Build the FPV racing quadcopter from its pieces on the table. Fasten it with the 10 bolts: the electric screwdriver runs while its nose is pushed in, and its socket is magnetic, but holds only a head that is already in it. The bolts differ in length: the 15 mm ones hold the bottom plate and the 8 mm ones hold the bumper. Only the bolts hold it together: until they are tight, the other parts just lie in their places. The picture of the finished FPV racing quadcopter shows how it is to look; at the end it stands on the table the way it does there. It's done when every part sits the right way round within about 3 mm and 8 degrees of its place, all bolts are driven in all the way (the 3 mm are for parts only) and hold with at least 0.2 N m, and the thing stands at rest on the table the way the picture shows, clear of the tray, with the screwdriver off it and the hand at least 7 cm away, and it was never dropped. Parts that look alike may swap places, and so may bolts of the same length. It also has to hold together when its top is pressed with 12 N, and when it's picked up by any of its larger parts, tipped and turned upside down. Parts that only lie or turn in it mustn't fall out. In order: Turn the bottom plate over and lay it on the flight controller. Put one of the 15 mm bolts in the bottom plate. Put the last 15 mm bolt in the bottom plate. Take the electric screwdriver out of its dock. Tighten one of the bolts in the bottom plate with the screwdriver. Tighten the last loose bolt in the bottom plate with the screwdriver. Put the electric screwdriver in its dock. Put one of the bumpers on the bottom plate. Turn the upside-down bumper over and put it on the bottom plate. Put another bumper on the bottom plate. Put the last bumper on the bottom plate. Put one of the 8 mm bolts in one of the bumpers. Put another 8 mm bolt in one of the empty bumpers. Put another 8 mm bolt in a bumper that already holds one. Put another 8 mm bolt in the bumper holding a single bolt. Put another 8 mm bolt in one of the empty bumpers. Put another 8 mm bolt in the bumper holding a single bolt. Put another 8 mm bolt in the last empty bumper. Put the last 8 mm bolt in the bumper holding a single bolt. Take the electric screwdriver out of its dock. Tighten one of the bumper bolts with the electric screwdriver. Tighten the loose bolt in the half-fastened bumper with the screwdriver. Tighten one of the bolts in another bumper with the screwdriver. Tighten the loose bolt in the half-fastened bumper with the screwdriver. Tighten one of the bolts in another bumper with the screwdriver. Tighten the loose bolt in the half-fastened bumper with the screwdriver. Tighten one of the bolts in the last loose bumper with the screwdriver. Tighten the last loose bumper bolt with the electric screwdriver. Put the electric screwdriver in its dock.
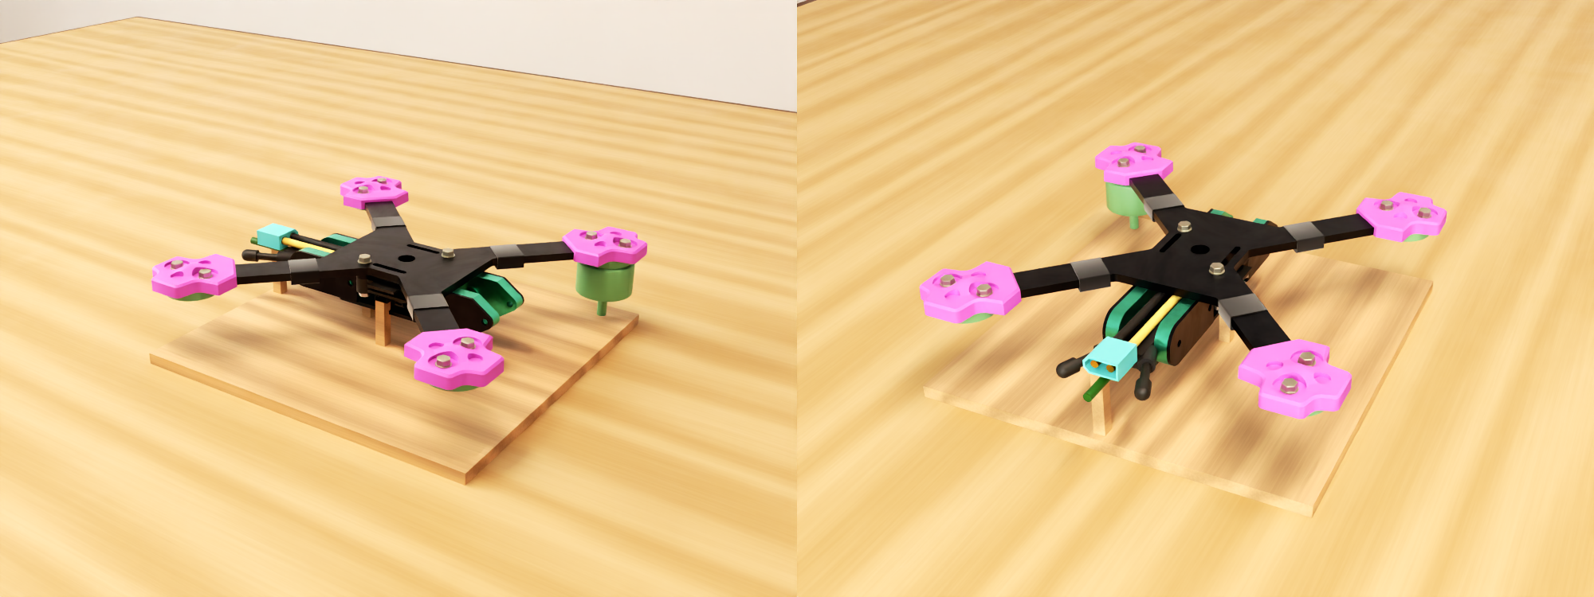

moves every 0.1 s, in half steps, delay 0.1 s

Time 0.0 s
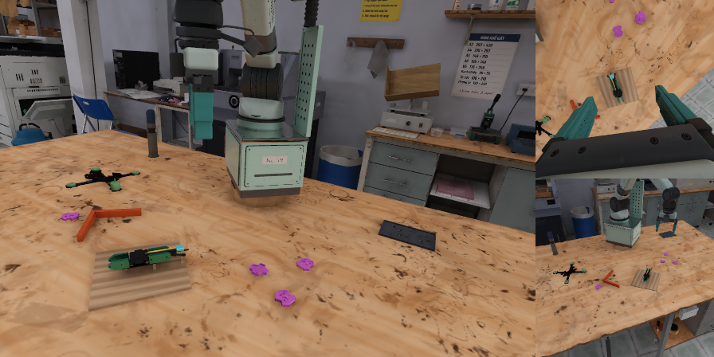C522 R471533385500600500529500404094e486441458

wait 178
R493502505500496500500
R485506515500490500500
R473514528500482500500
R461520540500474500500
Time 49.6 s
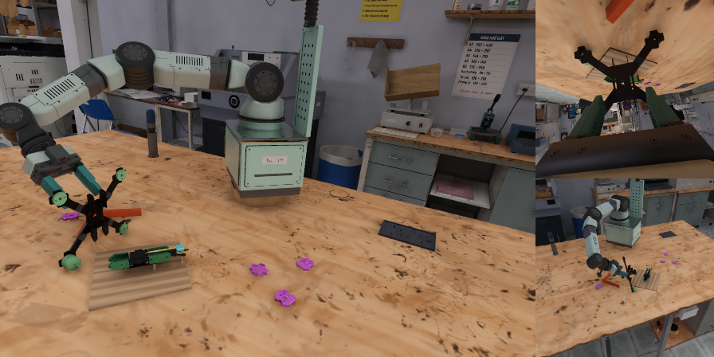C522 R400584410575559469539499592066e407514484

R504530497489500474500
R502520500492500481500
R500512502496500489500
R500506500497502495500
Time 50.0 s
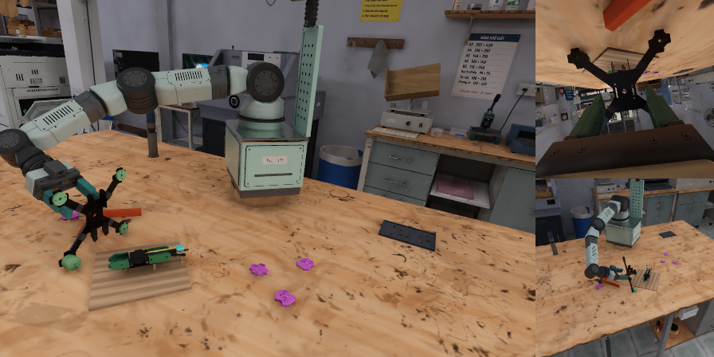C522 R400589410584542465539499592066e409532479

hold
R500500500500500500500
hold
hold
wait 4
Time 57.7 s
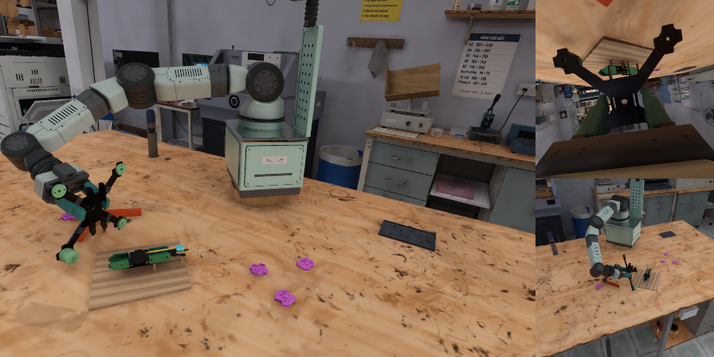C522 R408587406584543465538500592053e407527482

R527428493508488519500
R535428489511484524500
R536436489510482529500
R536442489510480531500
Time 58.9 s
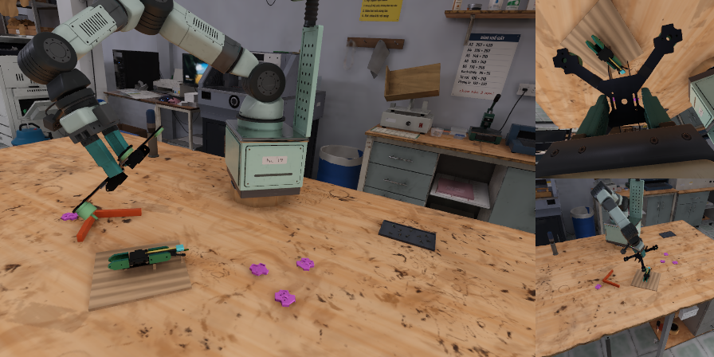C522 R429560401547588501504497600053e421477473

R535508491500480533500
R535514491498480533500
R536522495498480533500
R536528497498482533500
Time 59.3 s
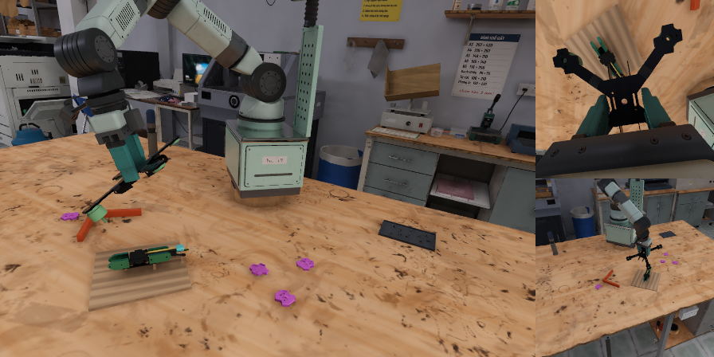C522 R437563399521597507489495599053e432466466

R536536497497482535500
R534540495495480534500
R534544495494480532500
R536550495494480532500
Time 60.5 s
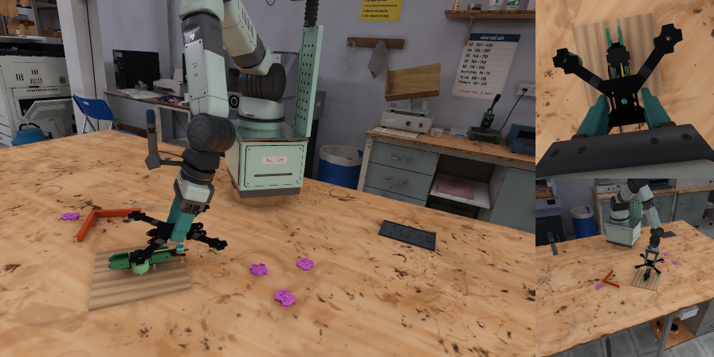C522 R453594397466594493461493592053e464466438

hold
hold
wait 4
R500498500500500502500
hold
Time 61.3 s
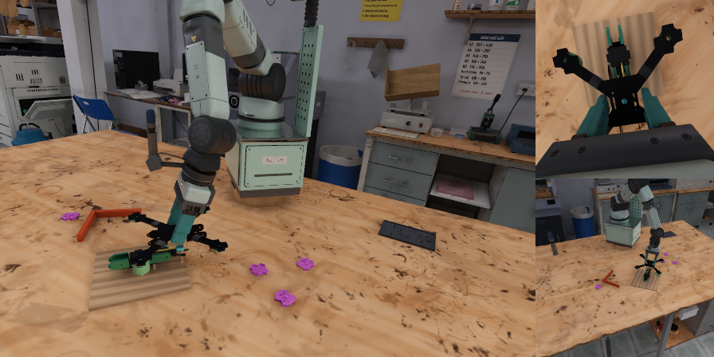C522 R453594397466594493461493592053e464466437

hold
R500500500
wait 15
R493500497
R486500493
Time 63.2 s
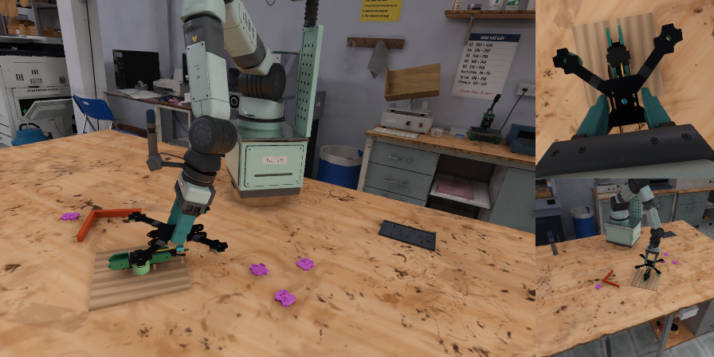C522 R453594397466594493461492592053e465466437

R473504489502500500500
R462506483504500501500
R453508479506502501500
R448506474504502501500
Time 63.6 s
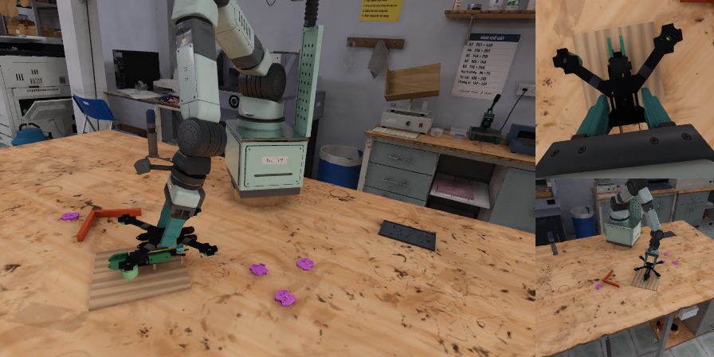C522 R446595394465594496462490592053e460470437

R448508476504502501500
R453508479505500503500
R464510483
R475510489502500502500
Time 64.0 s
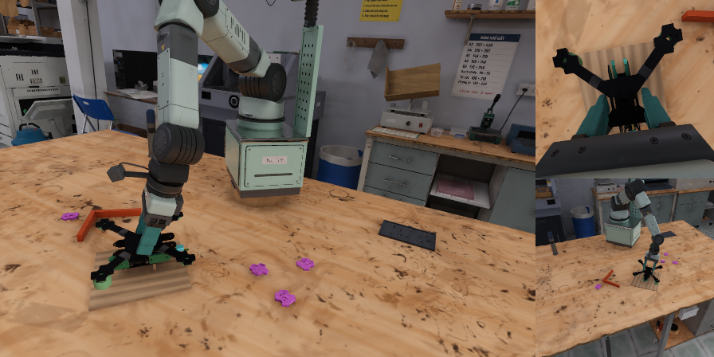C522 R437597389464593500462486592053e454475436

R486508493
R495506497
hold
hold
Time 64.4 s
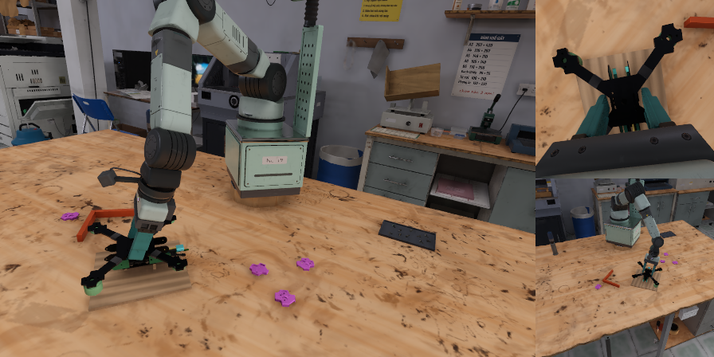C522 R435599389464593500463485592053e453477436

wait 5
R500500500
R500502500
R500504500
R500504500
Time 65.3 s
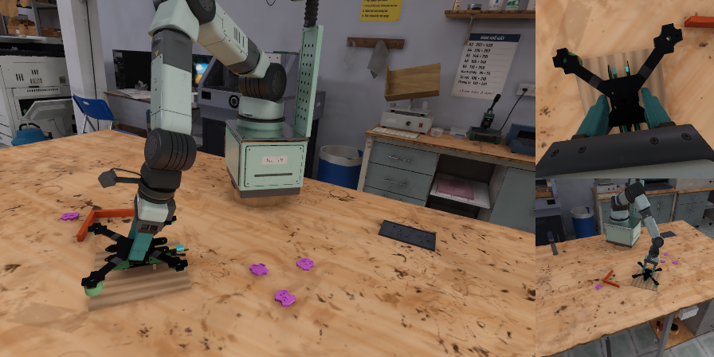C522 R435599389464593500463485592053e453477436

R498504500
R498502502
R497502507
R497500507498500500500
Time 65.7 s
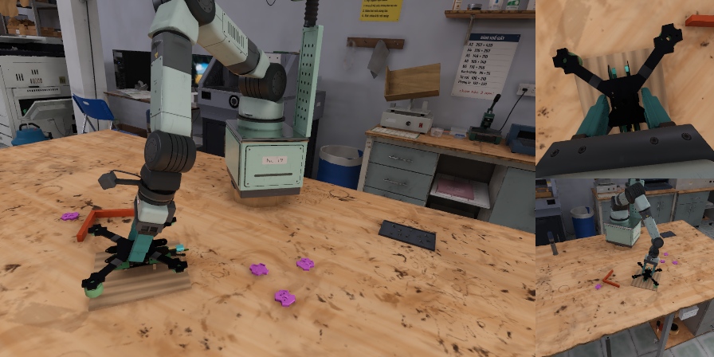C522 R435600389464593500463486592053e453478435

R497500507496500499500
R497500507493500497500
R497500505489500496500
R496500503487500495500
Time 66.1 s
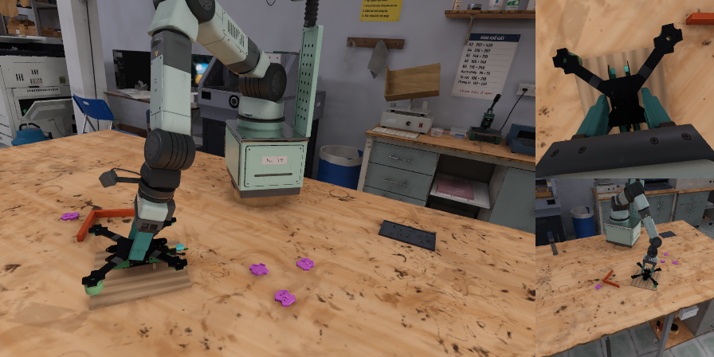C522 R434600390466594495462491592053e453476437

R498500500488500492500
R498502500490500492500
R500502500496500491500
R500502500500500492500
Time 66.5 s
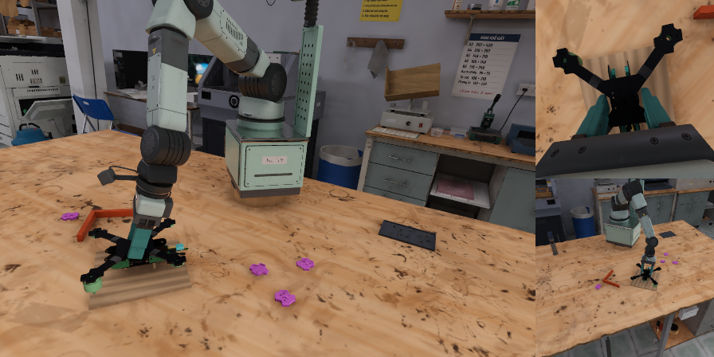C522 R434601390471595489462499593053e452475438

R500502498504500491500
R502502500502500491500
R504502501501500494500
R507502503
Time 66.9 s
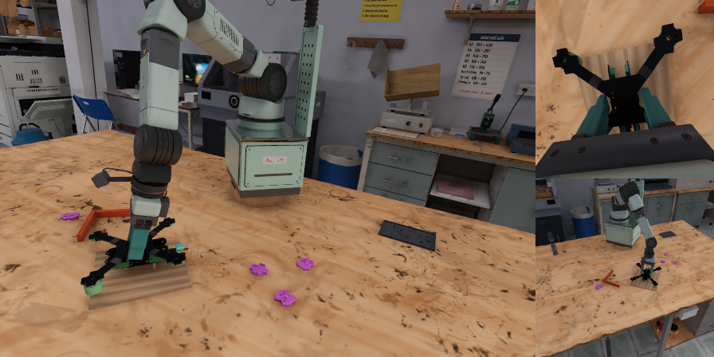C522 R434601390477597491462500593053e446476441

R507502503500500500500
R505502503499500504500
R504502501498500509500
R504502501496500509500
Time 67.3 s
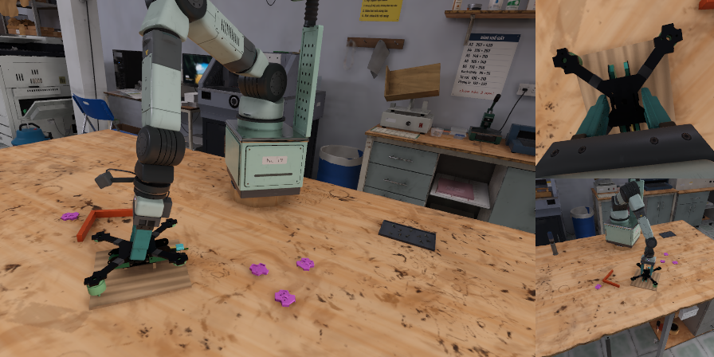C522 R435602391475596490462500593053e448476440

R502504502496500509500
R502504502497500507500
R500506500
R500508500
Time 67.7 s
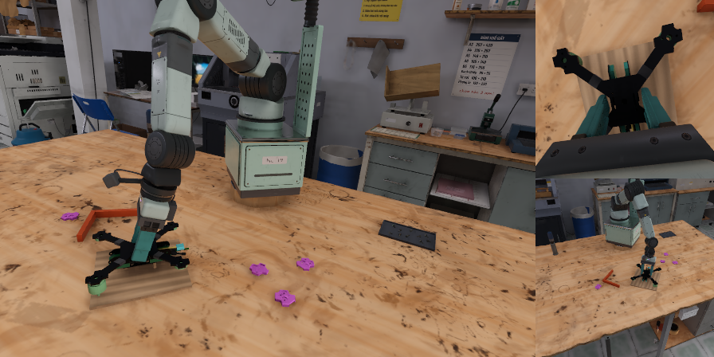C522 R435603391470594488462500593053e454475437

R500508502
R500506500
R500506500
R500506500
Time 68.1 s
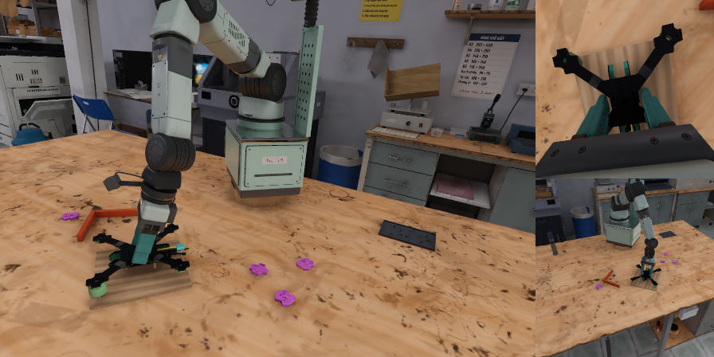C522 R435605391470595488462500593053e454476436

R500506500
R500504500
R500506500
R500508500
R500500500
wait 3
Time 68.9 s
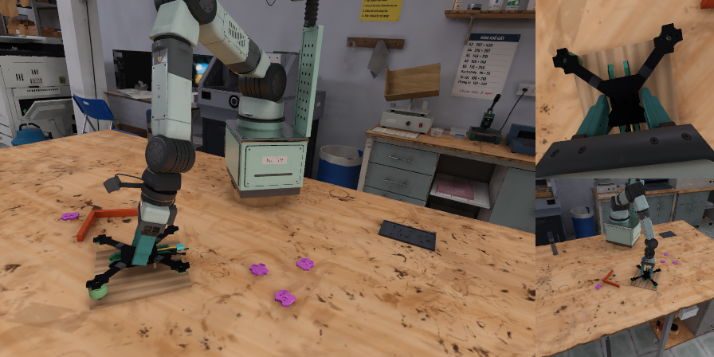C522 R435605391470595488462500593053e454477436

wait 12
R500500502
R501500504500498500500
R500498510500492500500
R500498518500488500500
R499500527500482502500
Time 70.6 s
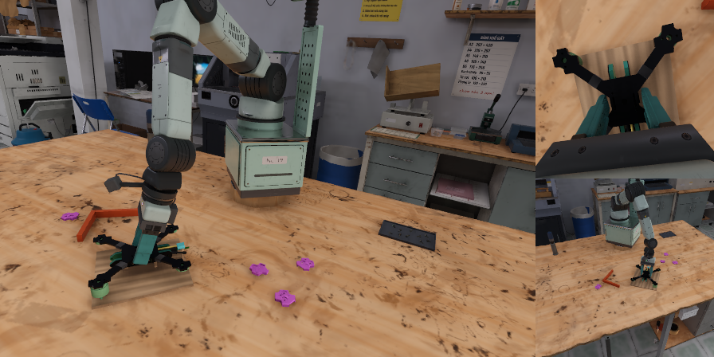C522 R435605392470595487459500591053e454476436

R500500531500478502500
R499500537500474502500
R500500539500474500500
R501500536502476500500
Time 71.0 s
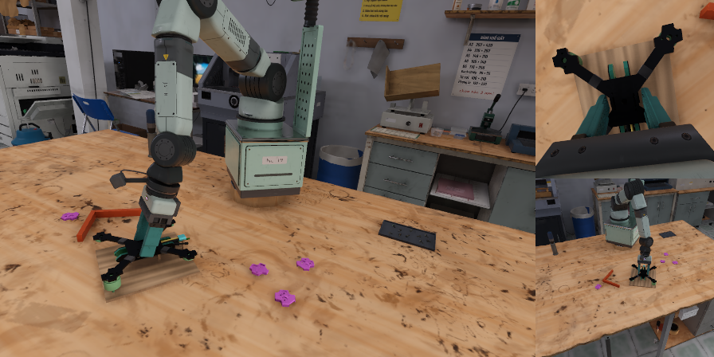C522 R435605399473594481444500583053e452473439

R502500530502478500500
R500500522500482500500
R499500516500488500500
R500500510500494500500
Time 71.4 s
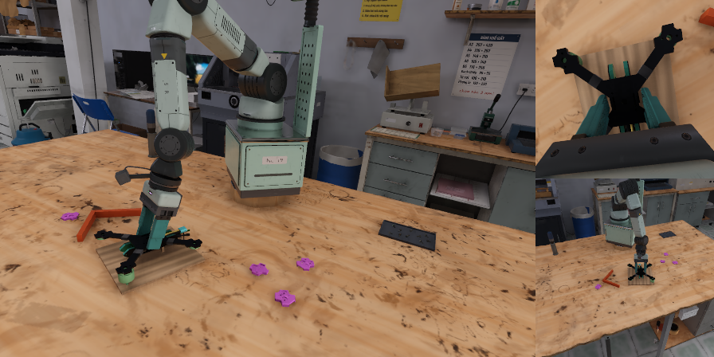C522 R435605404475594478434500575053e447472444

hold
R500500502
hold
hold
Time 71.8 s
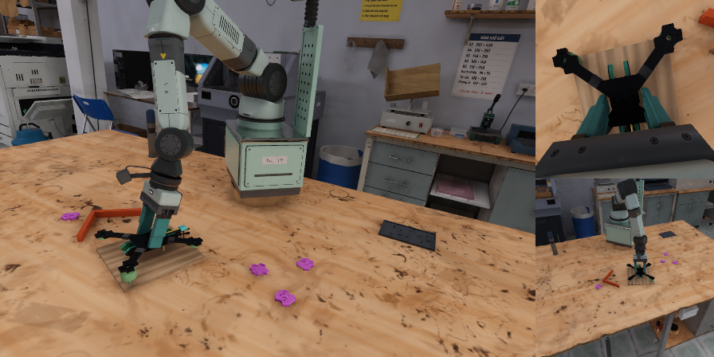C522 R435605405476595478433500574053e446472444

hold
R500500500500500500514
R500500500500500500513
hold
hold
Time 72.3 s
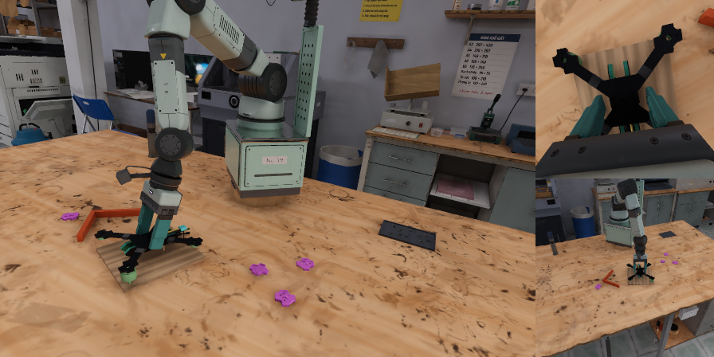C522 R435605405476595478433500574066e446472444

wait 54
R502496502
R503490504
R505482503
R511474504500498500500
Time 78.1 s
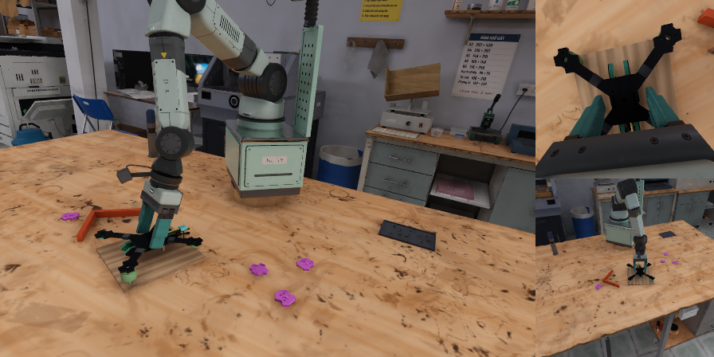C522 R436604405476595478433500574066e447470445

R525468503500494500500
R543466502500486500500
R564472495498478500500
R582478490498474500500
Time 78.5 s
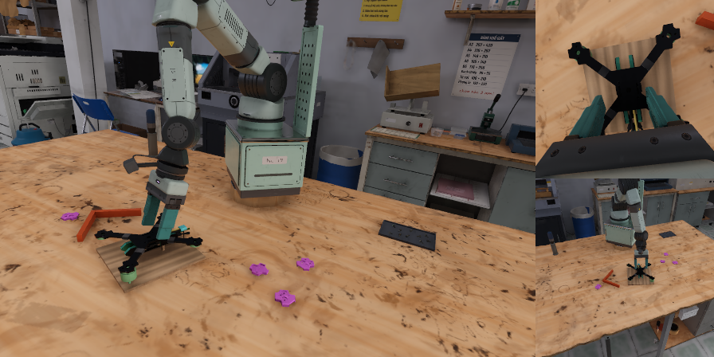C522 R442597405477594476428500570066e452464447

R597484487498470500500
R604486487498466500500
R610490490498464498500
R607492495498466498500
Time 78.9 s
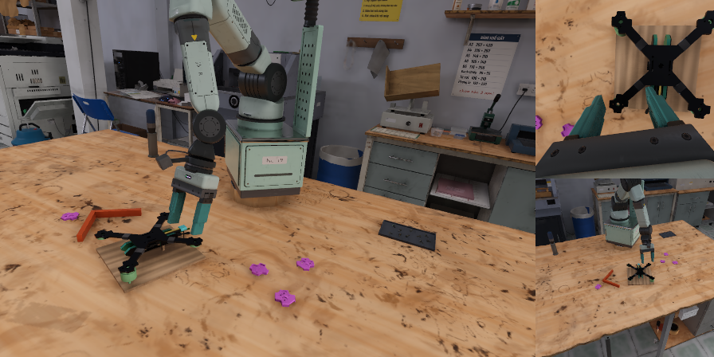C522 R460594403482594471416501555066e456462445

R606492497498466500500
R608490499498466500528e551492480
R608490499500468498500
R611492502500466498500
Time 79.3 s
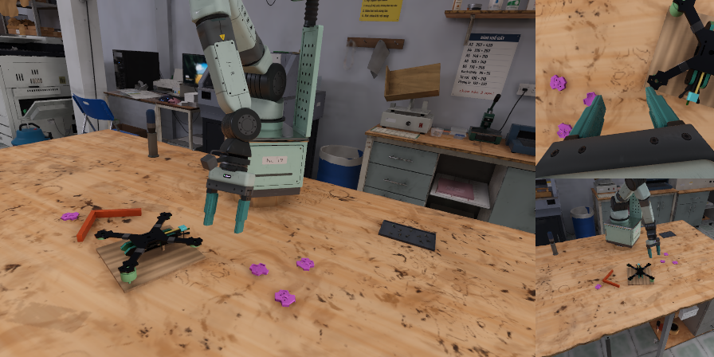C522 R485592402491593466405501530066e468461440

R606494507498468500500
R609496513498468500500
R607496515498468498500
R605496516498468498500
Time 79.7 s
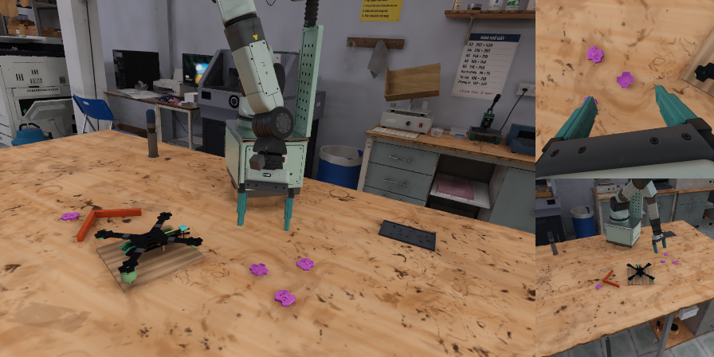C522 R507591404499593464400502507094e478461436

R610498519498466498500
R609498523498468500500
R609498527498468500500
R609496527498468498500
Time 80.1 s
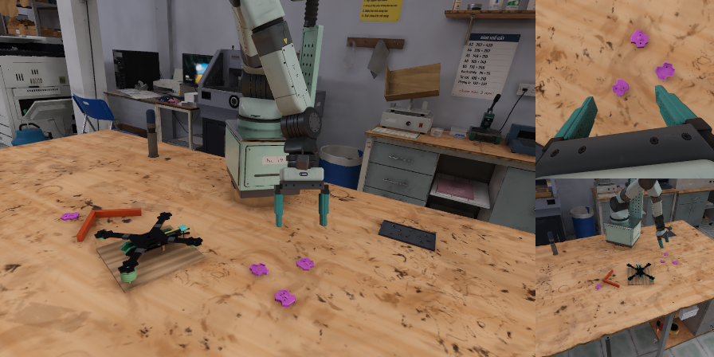C522 R526591407507593463401502487094e486463434

R603496526498468498500
R601498527498468498500
R600500531500468500500e569506500
R599502535500468500500
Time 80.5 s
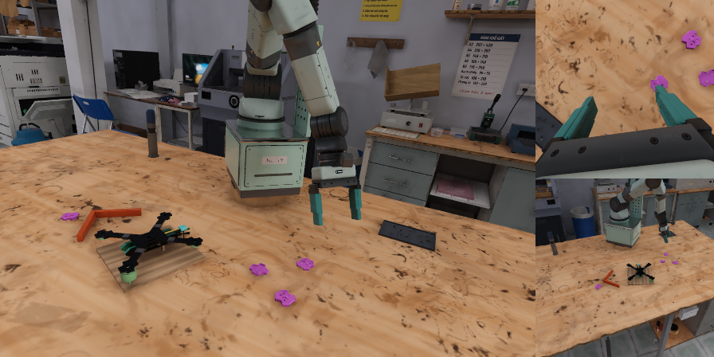C522 R549590413516592464407502464094e500464432

R598504540498468498500
R598506541498468498500
R595506546498468498500
R594506550498468500500
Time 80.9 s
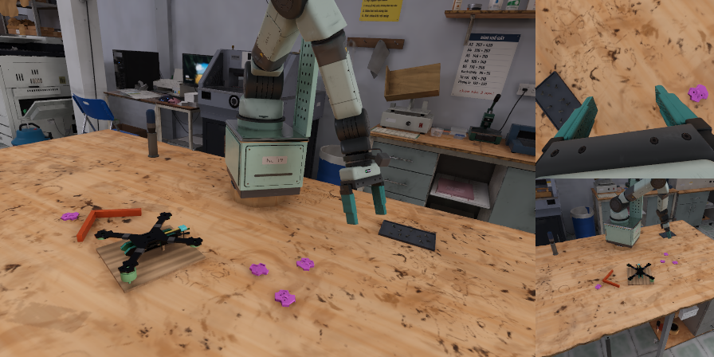C522 R572591422524592468419501441094e517467433

R595508556498466500500
R596508560498466498500
R594506561498466498500
R587506558498468498500
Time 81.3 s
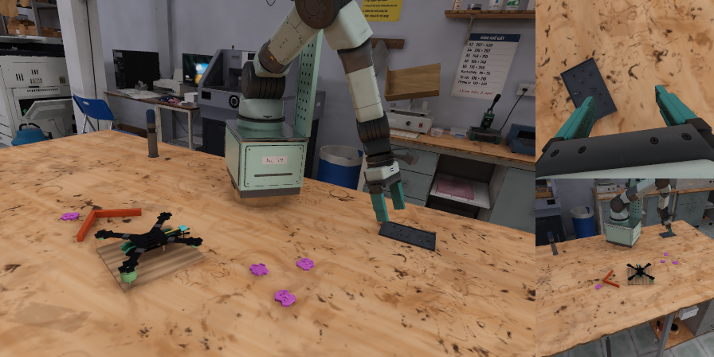C522 R589592432531591473433500426094e528470435

R578512554498470500500
R564514546500476500500e539530502
R546512534500482500500e518532490
R524506518500490498500
